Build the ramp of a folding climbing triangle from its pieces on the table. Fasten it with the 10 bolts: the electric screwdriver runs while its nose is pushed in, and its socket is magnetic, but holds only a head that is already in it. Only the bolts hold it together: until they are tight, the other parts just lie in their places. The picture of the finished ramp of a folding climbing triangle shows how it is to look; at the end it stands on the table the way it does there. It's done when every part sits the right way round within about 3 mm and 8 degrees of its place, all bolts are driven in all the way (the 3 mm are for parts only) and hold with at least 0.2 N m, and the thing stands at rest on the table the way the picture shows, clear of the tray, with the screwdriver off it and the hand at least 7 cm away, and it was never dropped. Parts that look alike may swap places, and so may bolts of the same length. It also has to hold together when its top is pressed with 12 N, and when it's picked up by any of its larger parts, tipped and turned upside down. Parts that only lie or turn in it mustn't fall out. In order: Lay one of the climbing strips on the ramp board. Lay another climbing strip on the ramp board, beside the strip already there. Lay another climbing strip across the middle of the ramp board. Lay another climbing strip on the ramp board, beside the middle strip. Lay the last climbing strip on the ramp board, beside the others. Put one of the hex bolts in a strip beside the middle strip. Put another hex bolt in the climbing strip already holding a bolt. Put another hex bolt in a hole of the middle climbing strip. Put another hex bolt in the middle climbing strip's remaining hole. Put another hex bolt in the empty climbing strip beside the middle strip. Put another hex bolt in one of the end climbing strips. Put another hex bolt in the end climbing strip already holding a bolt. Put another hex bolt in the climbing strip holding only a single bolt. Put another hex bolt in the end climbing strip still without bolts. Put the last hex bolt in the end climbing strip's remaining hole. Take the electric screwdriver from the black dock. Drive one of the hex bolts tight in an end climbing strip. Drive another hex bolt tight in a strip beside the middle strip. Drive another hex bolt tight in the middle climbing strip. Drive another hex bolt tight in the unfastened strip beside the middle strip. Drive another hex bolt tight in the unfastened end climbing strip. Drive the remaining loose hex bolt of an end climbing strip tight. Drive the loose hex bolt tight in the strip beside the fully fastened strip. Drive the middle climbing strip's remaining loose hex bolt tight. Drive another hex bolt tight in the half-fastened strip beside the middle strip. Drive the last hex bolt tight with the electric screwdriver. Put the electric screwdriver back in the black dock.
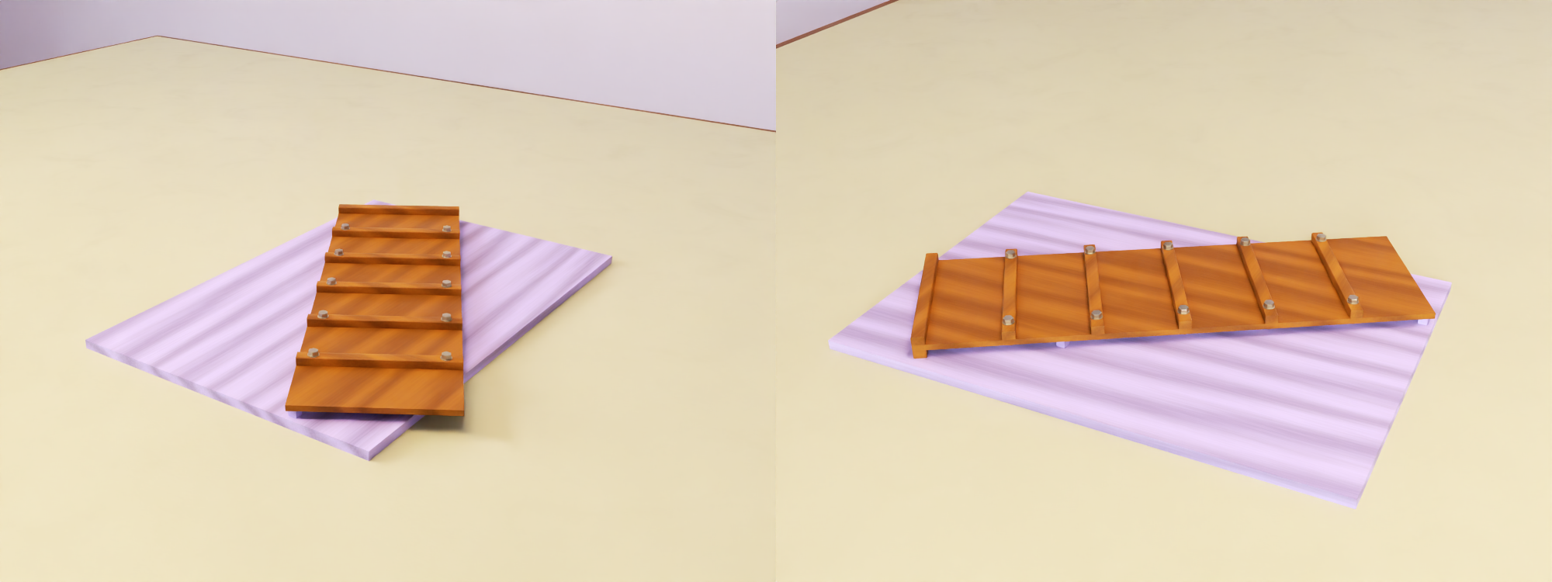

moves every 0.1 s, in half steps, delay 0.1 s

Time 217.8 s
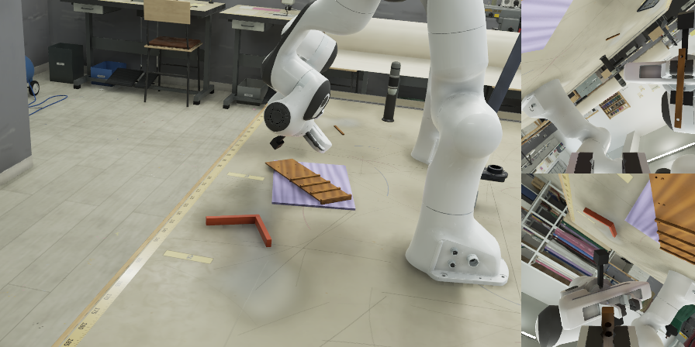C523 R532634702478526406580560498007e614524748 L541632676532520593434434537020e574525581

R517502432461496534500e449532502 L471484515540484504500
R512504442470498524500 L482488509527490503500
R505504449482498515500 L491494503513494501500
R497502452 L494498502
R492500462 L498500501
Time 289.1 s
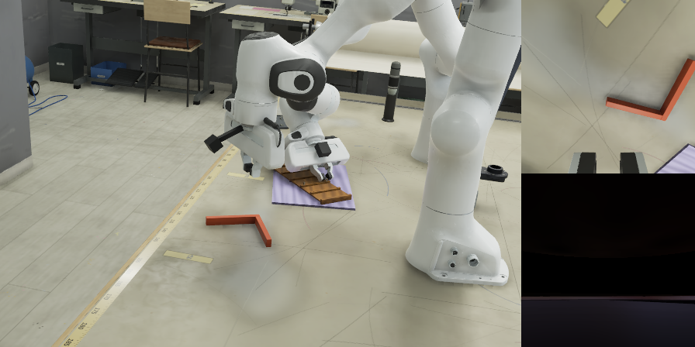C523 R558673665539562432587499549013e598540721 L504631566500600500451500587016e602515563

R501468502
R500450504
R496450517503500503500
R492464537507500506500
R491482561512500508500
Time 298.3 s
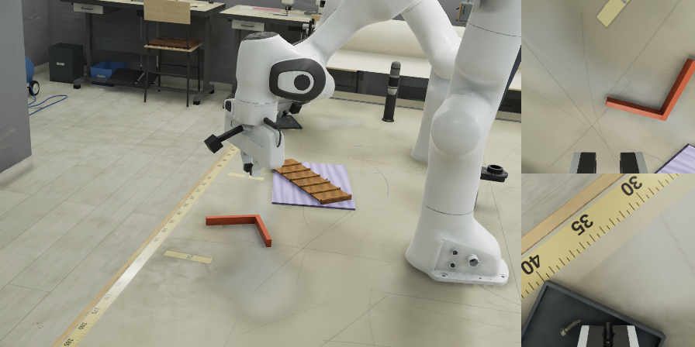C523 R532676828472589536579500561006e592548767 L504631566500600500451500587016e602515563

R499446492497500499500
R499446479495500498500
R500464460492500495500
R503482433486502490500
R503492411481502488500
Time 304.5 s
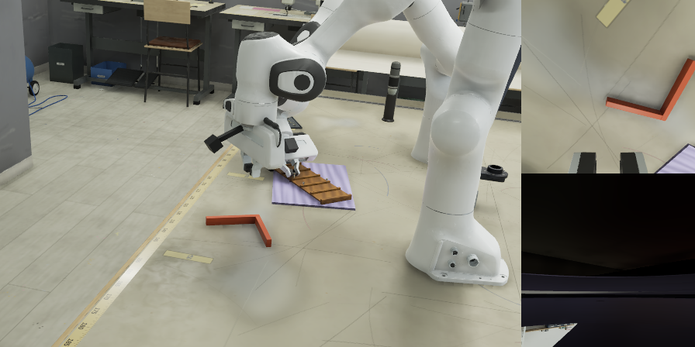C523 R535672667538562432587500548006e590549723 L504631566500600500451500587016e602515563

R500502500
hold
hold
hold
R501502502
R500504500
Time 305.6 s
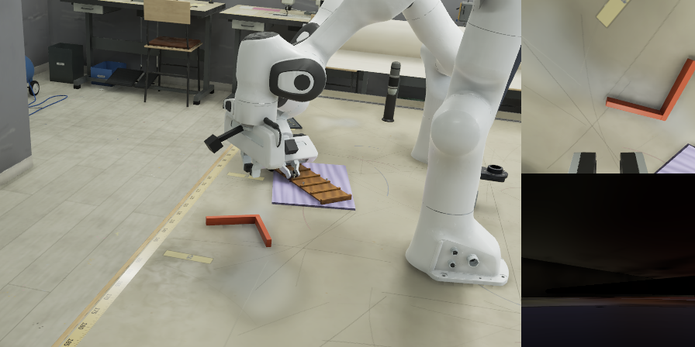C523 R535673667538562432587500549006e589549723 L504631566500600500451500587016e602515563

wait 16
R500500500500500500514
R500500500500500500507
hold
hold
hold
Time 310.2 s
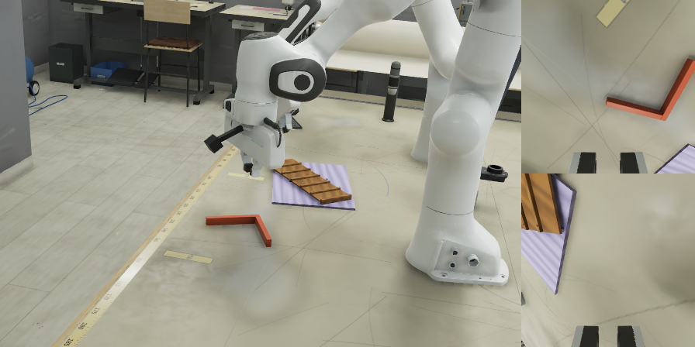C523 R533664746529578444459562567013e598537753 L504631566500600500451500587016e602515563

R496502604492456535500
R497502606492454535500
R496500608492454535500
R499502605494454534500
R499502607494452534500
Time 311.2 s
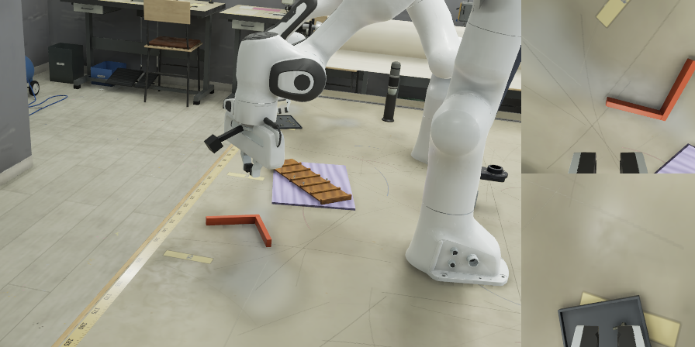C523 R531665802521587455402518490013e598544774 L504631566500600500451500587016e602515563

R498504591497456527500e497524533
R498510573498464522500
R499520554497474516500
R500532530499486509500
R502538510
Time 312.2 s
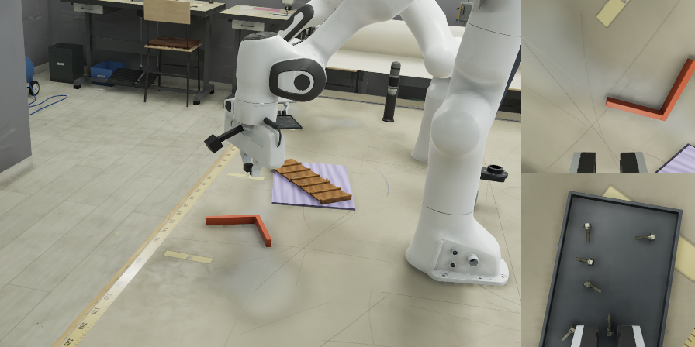C523 R531674820518589458408500461013e596554783 L504631566500600500451500587016e602515563

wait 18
R500502500
R500504500
R499508498
R502510499
R502512499500498500500
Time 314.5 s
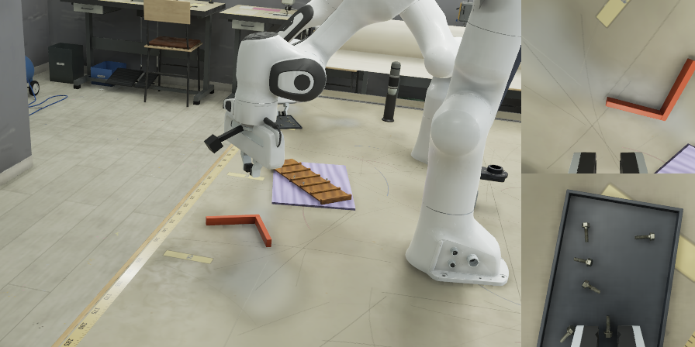C523 R531676819518589459408500461013e596554783 L504631566500600500451500587016e602515563

R500508500
R499506498
hold
R500504500
R501502502500500500487
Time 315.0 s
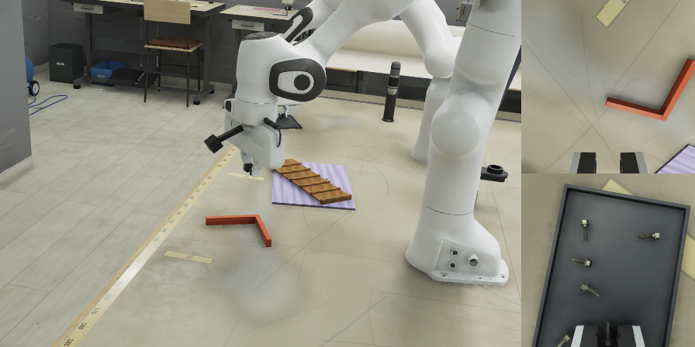C523 R531677819518589459408500460013e595555783 L504631566500600500451500587016e602515563

R501502502
hold
R500502500
hold
hold
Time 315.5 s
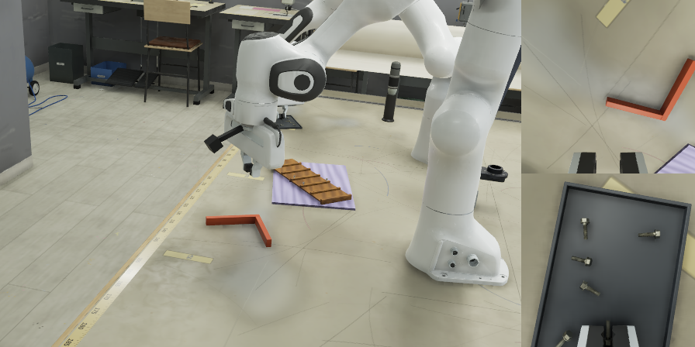C523 R531677820518589459408500460006e595555783 L504631566500600500451500587016e602515563

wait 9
R500498500
R499488498
R499472498500502500500
R501452497
R503446490501506497500
R505454473501514491500
R507470450500524483500
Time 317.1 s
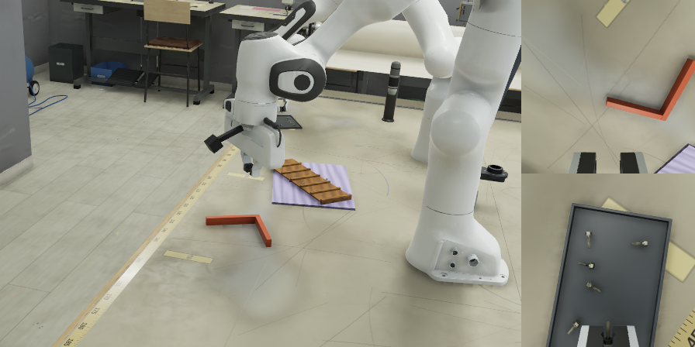C523 R531668818518589459407502464006e599548780 L504631566500600500451500587016e602515563

R512486429502536478500
R515494413505546473500
R514496405505548468500e500472453
R513496403505548468500
R513496403507548467500
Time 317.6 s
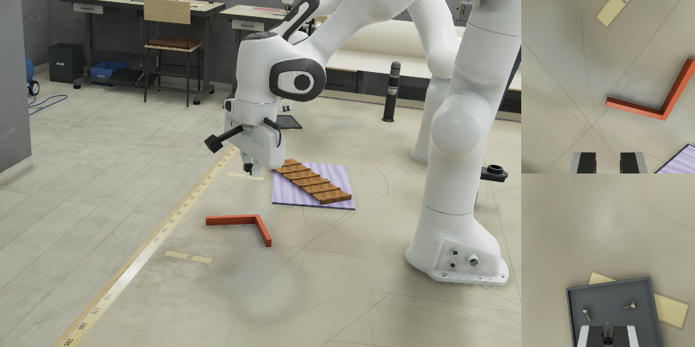C523 R535664797522586454403525502006e599541770 L504631566500600500451500587016e602515563

R514498401506550466500
R516500400506550466500
R518502399506548466500
R515500398506546466500
R513498399508546463500
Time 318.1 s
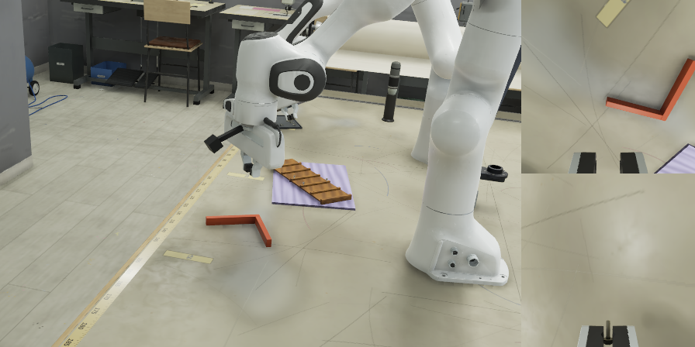C523 R539664770526582449427551545006e601535760 L504631566500600500451500587016e602515563

R513498399509546462500
R513498399509546462500
R513496399509546462500
R515496403509546462500
R515496403509544462500
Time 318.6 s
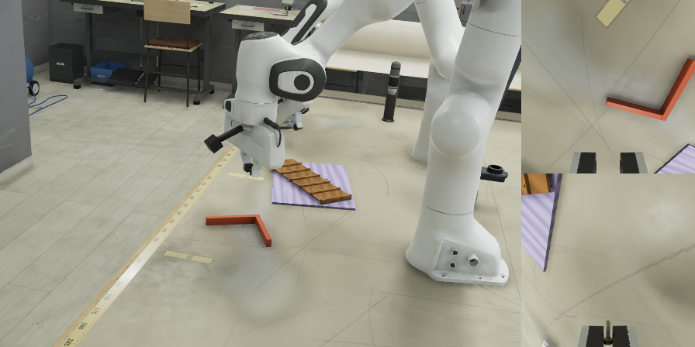C523 R543664743530577444475563573006e602533750 L504631566500600500451500587016e602515563

R514496405511544460500
R515496403511542460500
R517496402511542460500e502498461
R517498402512542459500
R515498403512542459500
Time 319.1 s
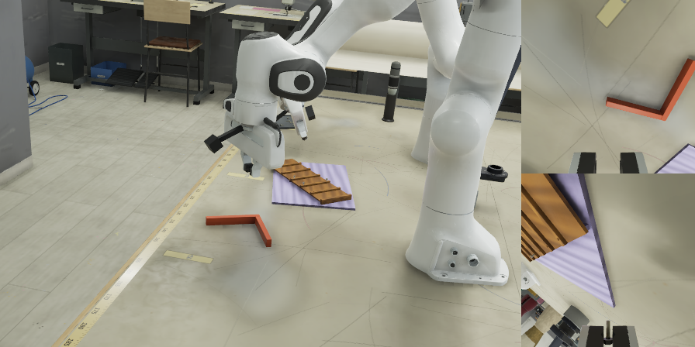C523 R547663717534571438530554579006e603532741 L504631566500600500451500587016e602515563

R512496400512540459500
R512496400514540458500
R513498399514538456500
R514500405512538459500
R513502414511534462500
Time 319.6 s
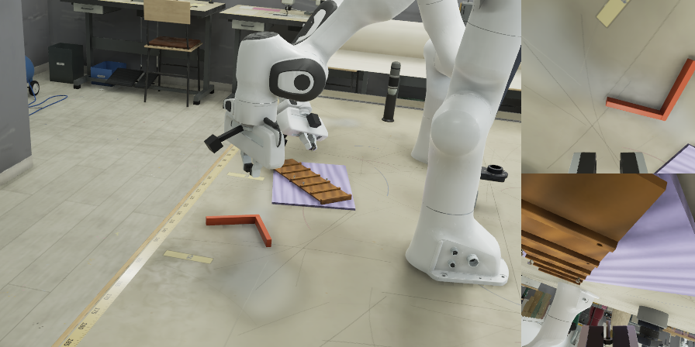C523 R550662691537566434573523564006e602533733 L504631566500600500451500587016e602515563

R511506427512528468500
R508518448508520476500
R504528466503512486500
R500534487
R499532498500502500500
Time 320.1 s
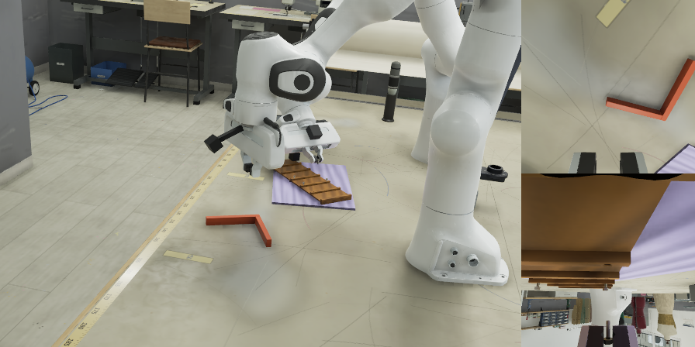C523 R552666676539562432587499549006e598538728 L504631566500600500451500587016e602515563

R499524503
R501514502
hold
hold
R500500500
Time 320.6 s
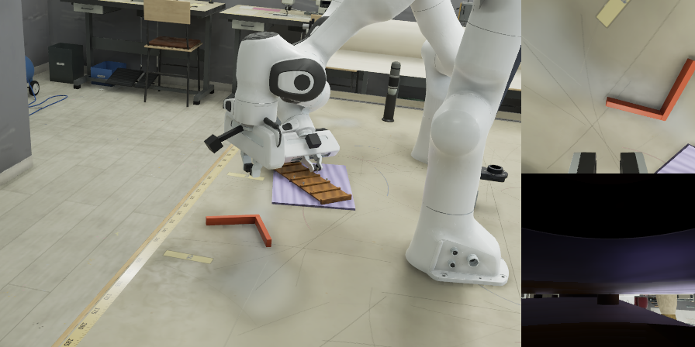C523 R552671676538562432587500549006e597539727 L504631566500600500451500587016e602515563

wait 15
R500502500
R500506500
R500506500
R500504500
R499502498
R499502498
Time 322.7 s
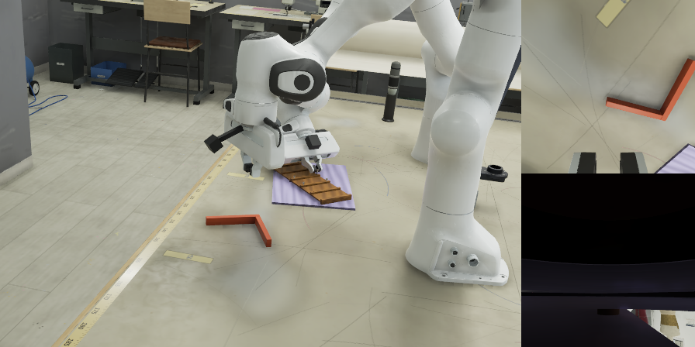C523 R552672676538562432587500549006e596540727 L504631566500600500451500587016e602515563

R499502498
hold
hold
R503500501
R501502502
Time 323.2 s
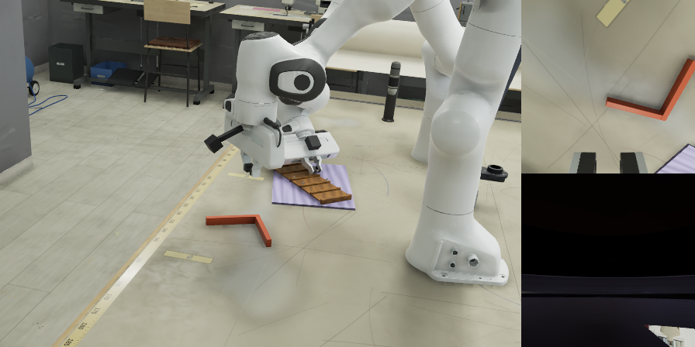C523 R552672676538562432587500549006e596540727 L504631566500600500451500587016e602515563

hold
R500502500
R500502500
hold
hold
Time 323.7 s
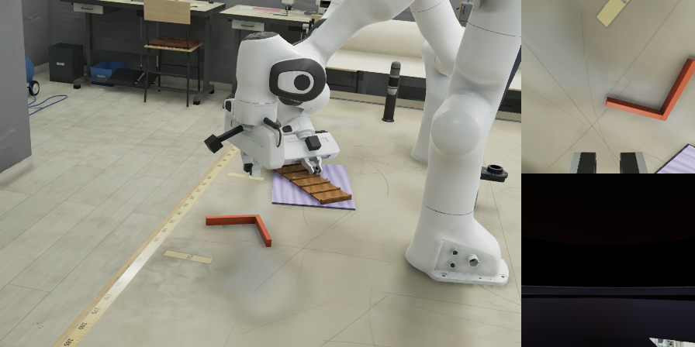C523 R552673676538562432587500549006e595541727 L504631566500600500451500587016e602515563

hold
hold
hold
hold
hold
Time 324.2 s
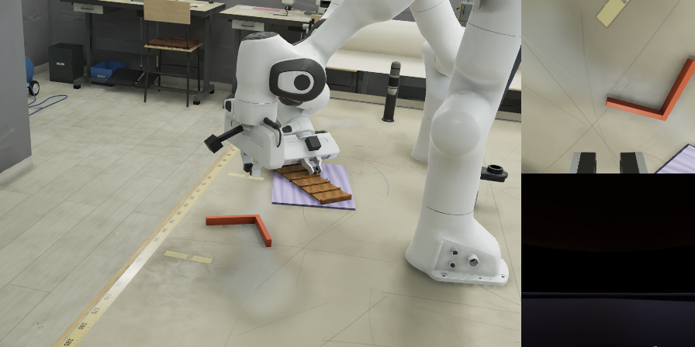C523 R552673676538562432587500549006e595541727 L504631566500600500451500587016e602515563

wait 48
R500500500500500500514
R500500500500500500507
hold
hold
hold
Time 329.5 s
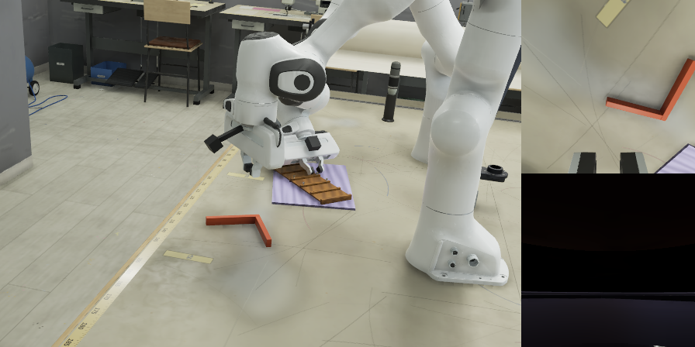C523 R552673676538562432587500549013e595541727 L504631566500600500451500587016e602515563

hold
hold
R500492500
R500480500
R499462503
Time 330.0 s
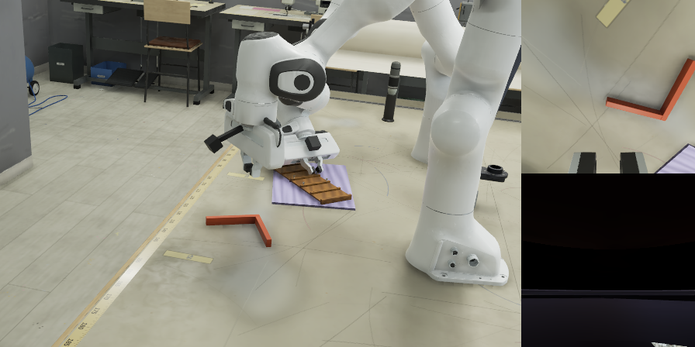C523 R552672676538562432587500549013e597540727 L504631566500600500451500587016e602515563

R498448507503500501500
R496456525508500504500
R496474546513500506500
R494492575520500508500
R493500595526500512500
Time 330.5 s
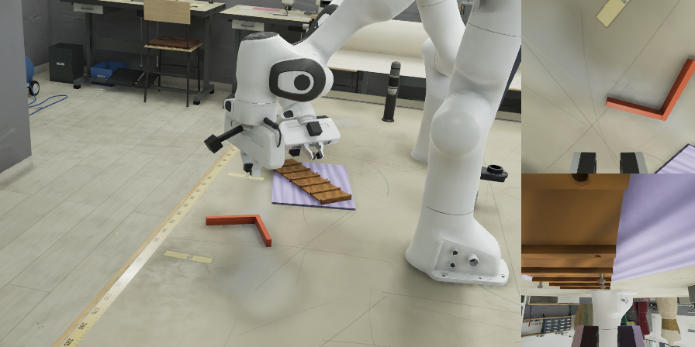C523 R552662683536568436588499548013e605532730 L504631566500600500451500587016e602515563

R493506607530502512500
R494508611531502514500
R493508612532500516500
R493506612533500515500
R492502610533502513500
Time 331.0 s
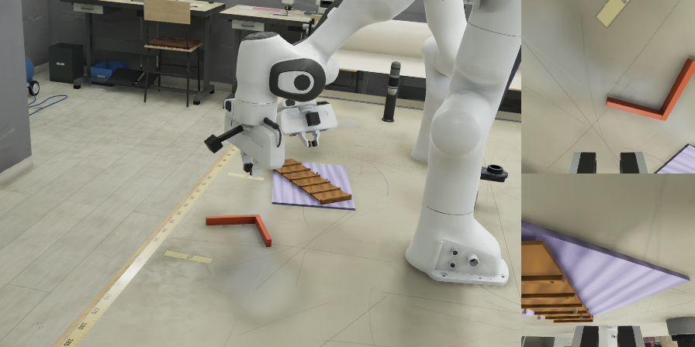C523 R550664712525586456588498547013e611527735 L504631566500600500451500587016e602515563

R492500610533502513503
R493500612533502515500
R493500612532502516500
R489502613532500516496
R487506614533500515500e496502501
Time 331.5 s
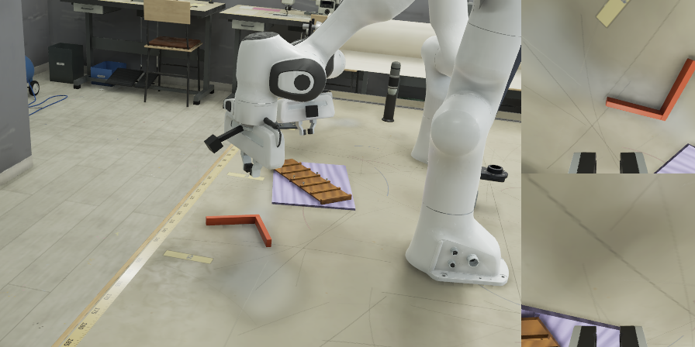C523 R548664741512597482590497544016e614524739 L504631566500600500451500587016e602515563

R490508610534502517500
R491506608532502518500
R492504610532502516500
R491502614533502515500
R491504614534502517500
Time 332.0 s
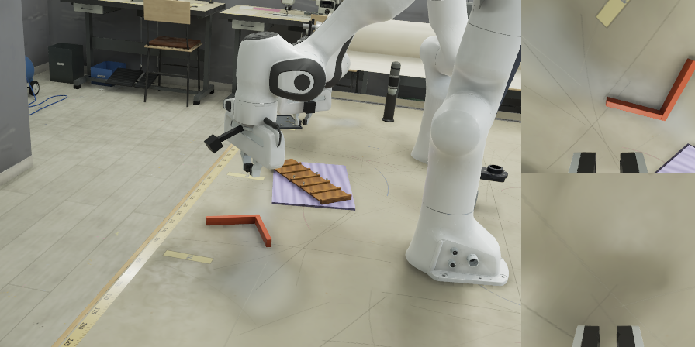C523 R545665771498600510591497542012e611526739 L504631566500600500451500587016e602515563

R489506613532502518500
R489506609530502517500
R492504605530502517500
R495510585525500514500
R495522560519500510500
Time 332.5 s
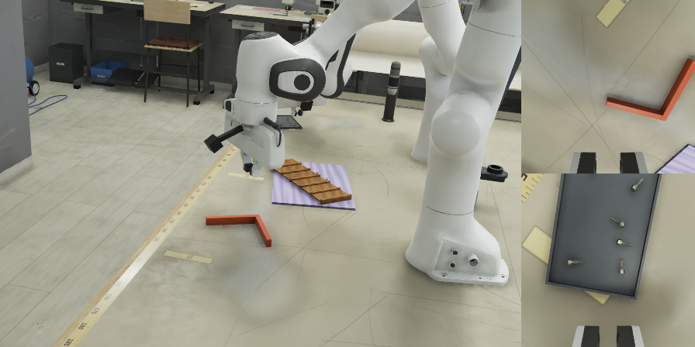C523 R543666799485592535592500540012e599535738 L504631566500600500451500587016e602515563

R495534532
R499540513507500502500
R500532504
R499522498
R500510500
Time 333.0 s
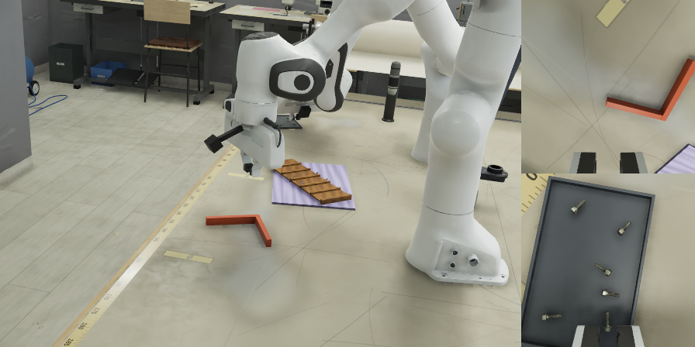C523 R542674805482589542592500540012e591543738 L504631566500600500451500587016e602515563

hold
hold
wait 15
R498502501
R496504501
R498506501
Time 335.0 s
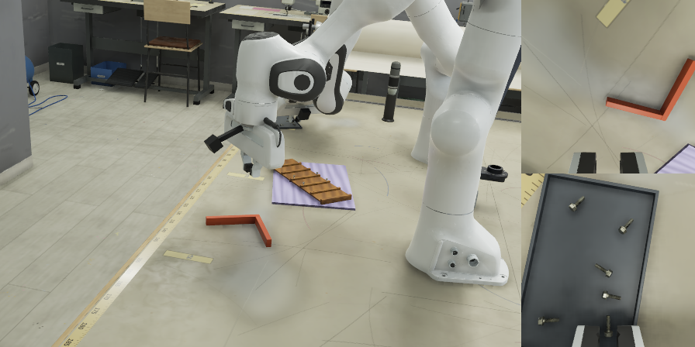C523 R542675805482589542592500540012e591544738 L504631566500600500451500587016e602515563

R500506500
R500508500
R500506500
R499506498
R499504498
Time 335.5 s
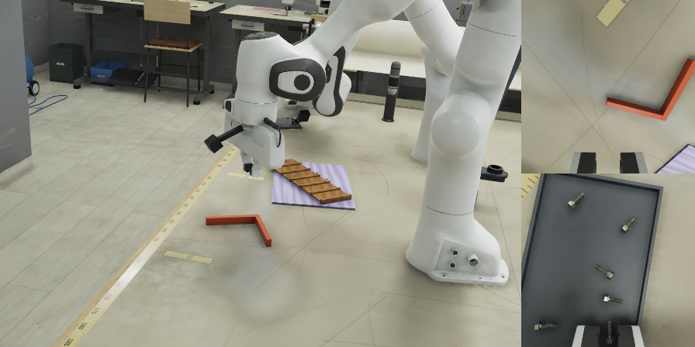C523 R542677805482589542592500540012e590545738 L504631566500600500451500587016e602515563

R502504499
R500504500
R500504500
R500504500
R501504502500500500488
hold
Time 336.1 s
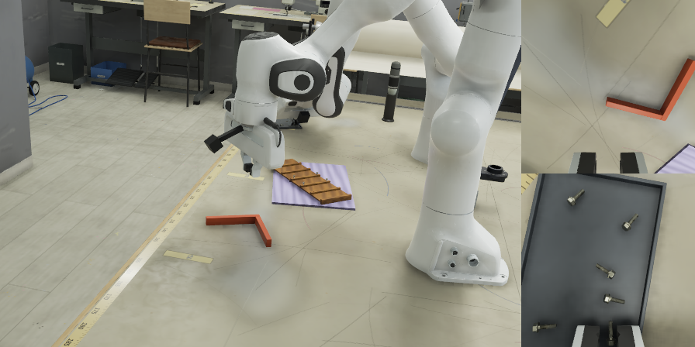C523 R542677805482589542592500540012e589546739 L504631566500600500451500587016e602515563

hold
hold
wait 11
R502496499
R502484499
R499462498498500501500
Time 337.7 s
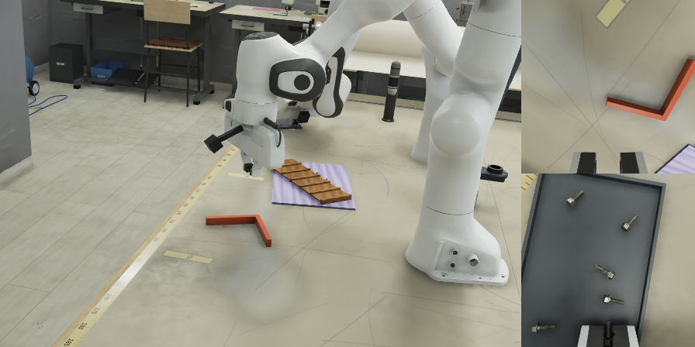C523 R542677805482589542592500540006e590545738 L504631566500600500451500587016e602515563

R498444494
R499446479494500496500
R497464458488500492500
R492480433481500490500
R489492408475500486500
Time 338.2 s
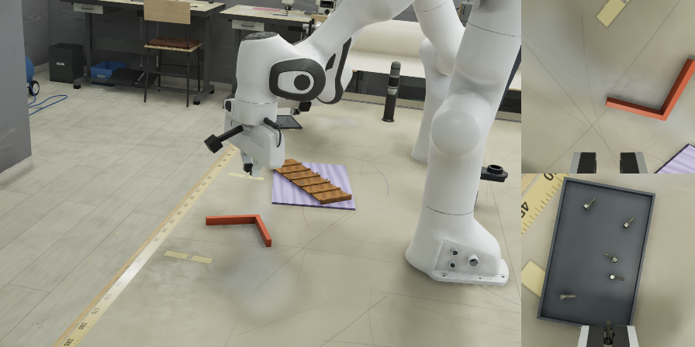C523 R541666799484592536592500540006e601534736 L504631566500600500451500587016e602515563

R487498392472498483500
R488500387470498481500
R488498387468498484500
R489496385467498485500
R488496387466498483500
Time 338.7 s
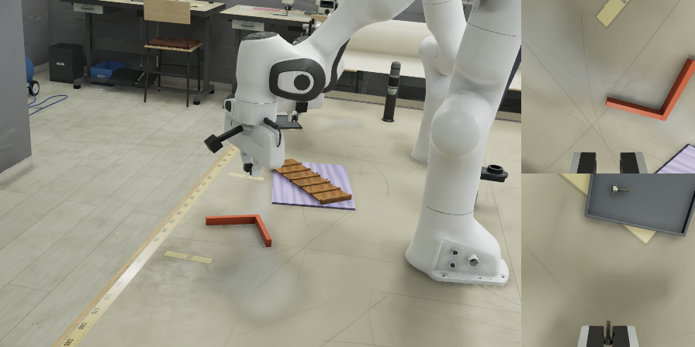C523 R538665770498599511591497542006e608528737 L504631566500600500451500587016e602515563

R485498390466498483500
R485498392467498485500
R487496390467498485500
R488496389468498484500
R490498388468498482500
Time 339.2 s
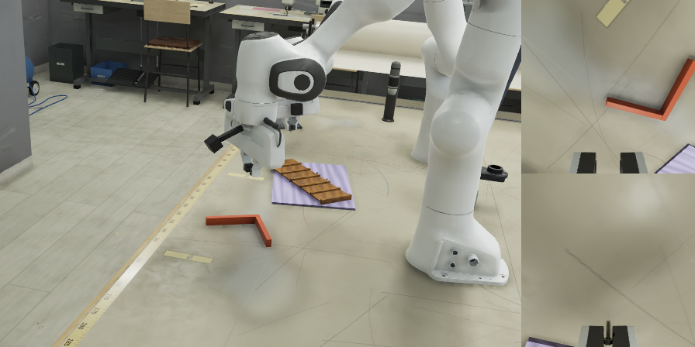C523 R535664740513598483590496544006e607529737 L504631566500600500451500587016e602515563

R489498391467498485500
R487496392465498485500
R486498388467500485500
R487500385467500485500e468530484
R490500386467498485500
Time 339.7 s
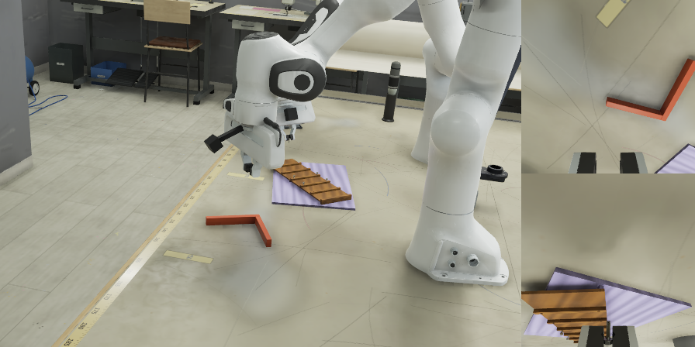C523 R532664711526586456588496547006e601534734 L504631566500600500451500587016e602515563

R489500391467498485500
R487500398467500487500
R490502404470500488500
R492510422475502490500
R494522445482502492500
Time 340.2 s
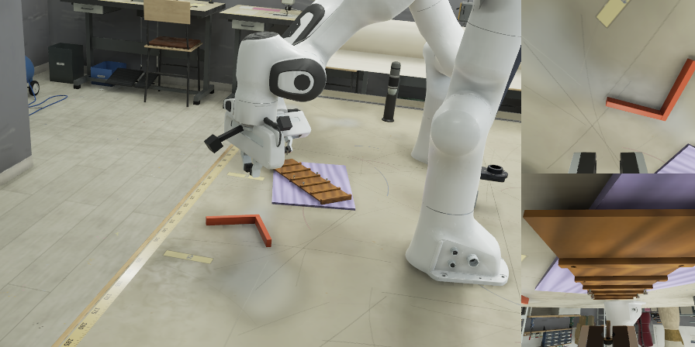C523 R530663683537567436587499549006e592543731 L504631566500600500451500587016e602515563

R496532472490502495500
R498536488
R499532498
R498522501
hold
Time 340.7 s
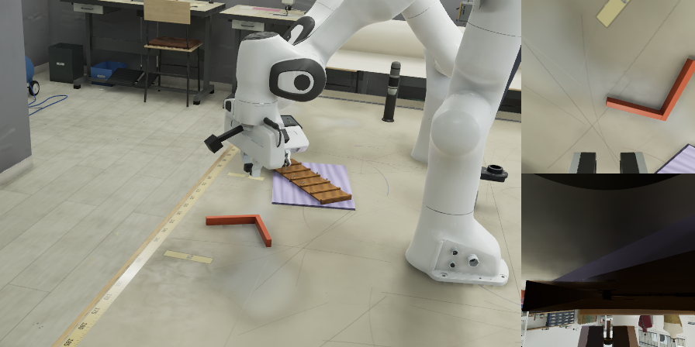C523 R529671678539562432587499549006e587550731 L504631566500600500451500587016e602515563

hold
R501502502
hold
hold
hold
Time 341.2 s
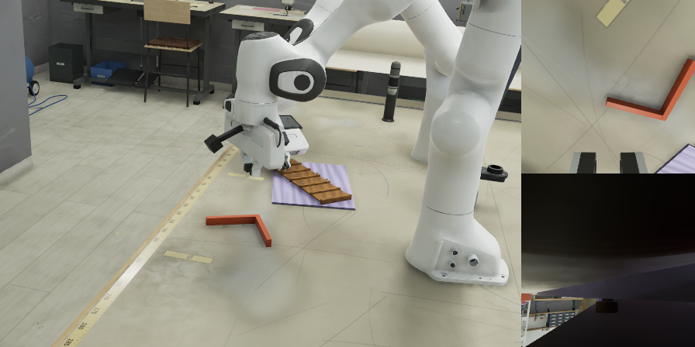C523 R529672678538562432587499548006e587550731 L504631566500600500451500587016e602515563

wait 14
R499500498
R499502498
hold
R500504500
hold
R500504500
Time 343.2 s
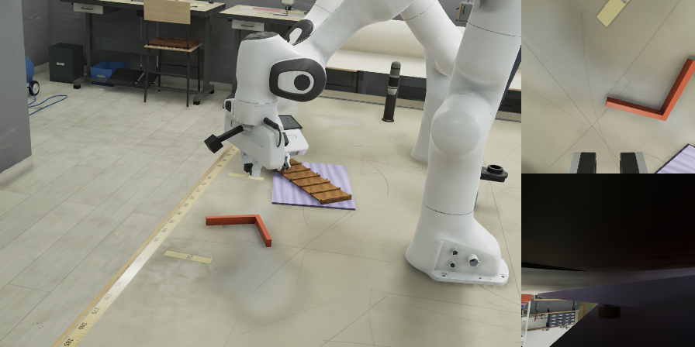C523 R529672678538562432587499549006e587551731 L504631566500600500451500587016e602515563

hold
hold
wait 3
R501502502
R500504500
hold
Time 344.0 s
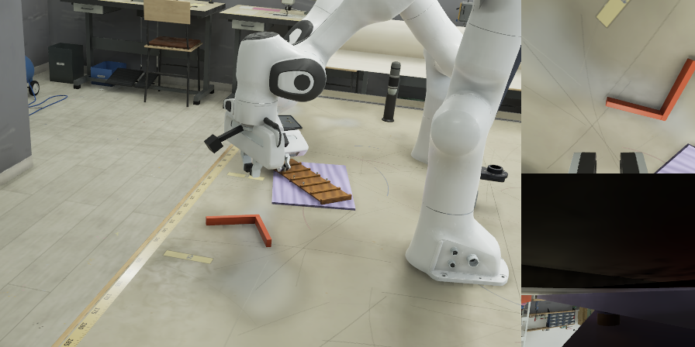C523 R529673678538562432587499548006e587551731 L504631566500600500451500587016e602515563

hold
hold
R500500500
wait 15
R500500500500500500514
R500500500500500500507
hold
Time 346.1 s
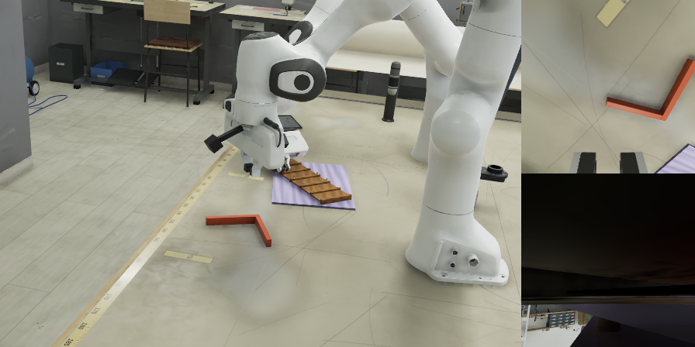C523 R529673678538562432587499548012e587551730 L504631566500600500451500587016e602515563

hold
R500494500
R500484500
R499468503
R500452506
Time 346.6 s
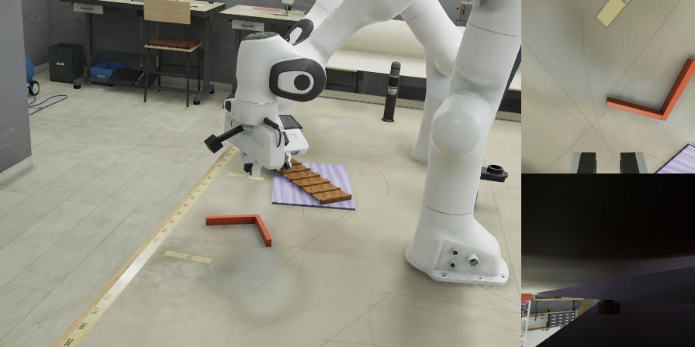C523 R529670678538562432588499548013e588549731 L504631566500600500451500587016e602515563

R499450520504502500500
R496466542510504498500
R495484568516506498500
R498496591521508499500
R498502603525510497500
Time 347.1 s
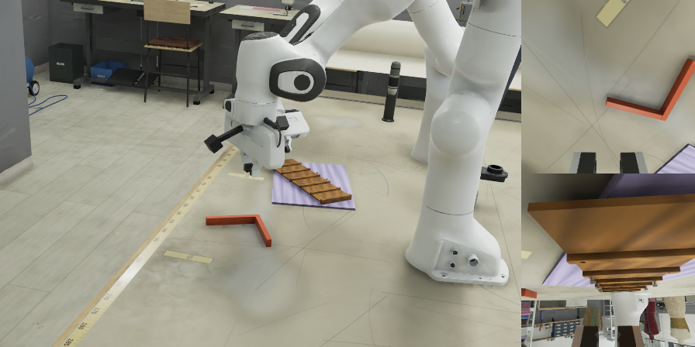C523 R528662691535569437590494544013e594541734 L504631566500600500451500587016e602515563

R500506609526512497500
R498504610527512498500
R498504610528512500500
R499504611528512500500
R500504609526514501500
